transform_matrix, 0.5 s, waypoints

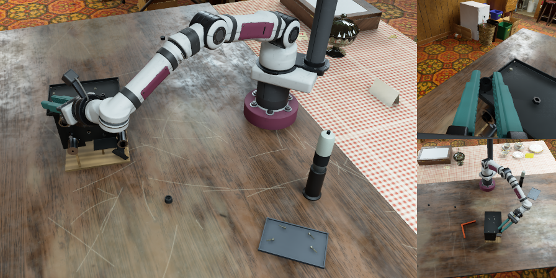R 471 -415 222, -20 -93 -30, -98 21 0, 17. Camera 1024 250 795, -68 -31 -66, -42 91 1
matrix: -0.058 -0.978 -0.201 0.471 -0.292 0.209 -0.933 -0.415 0.955 0.004 -0.298 0.222; gripper: 0.017

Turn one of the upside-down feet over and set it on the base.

matrix: -0.059 -0.978 -0.201 0.471 -0.292 0.210 -0.933 -0.415 0.955 0.004 -0.298 0.213; gripper: 0.011
